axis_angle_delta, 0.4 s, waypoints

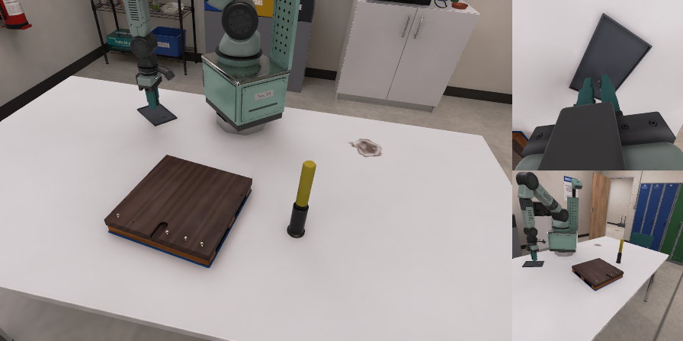R 275 -191 57, 0 0 -100, -69 -72 0, 15. Camera 597 930 684, -45 -62 -65, -83 55 5

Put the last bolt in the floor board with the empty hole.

position: -0.8 0.7 -4.3; rotation: 0.20 -0.66 -0.72 0.7
